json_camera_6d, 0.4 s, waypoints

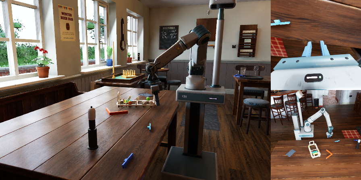R 142 82 1300, 20 96 17, 7 -19 98, 28. Base. Camera 444, 0 -98 -19
{"arm": {"position": [0.142, 0.082, 1.300], "rotation": [-0.977, 0.185, 0.101, 0.065, -0.191, 0.979], "gripper": 0.028}, "base": [0.000, 0.000, 0.000]}

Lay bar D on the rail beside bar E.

{"arm": {"position": [0.143, 0.082, 1.300], "rotation": [-0.977, 0.188, 0.102, 0.065, -0.191, 0.979], "gripper": 0.028}, "base": [0.038, 0.000, -0.007]}
